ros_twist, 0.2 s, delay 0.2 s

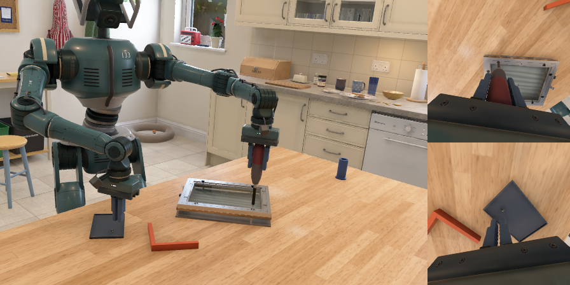R 535 -81 50, 0 0 -100, -75 -66 0, 6. L 625 332 199, 1 -1 -100, -68 -73 0, 35. Base. Camera 1623 -395 614, -84 47 -28, 47 88 7

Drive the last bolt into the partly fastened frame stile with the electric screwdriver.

right_twist: {linear: {x: 0.002, y: -0.003, z: 0.003}, angular: {x: 0.00, y: 0.00, z: 0.67}}
right_gripper: {position: 0.008}
left_twist: {linear: {x: 0.000, y: 0.000, z: 0.000}, angular: {x: 0.00, y: 0.00, z: 0.00}}
left_gripper: {position: 0.001}
cmd_vel: {linear: {x: 0.000, y: 0.000}, angular: {z: 0.00}}
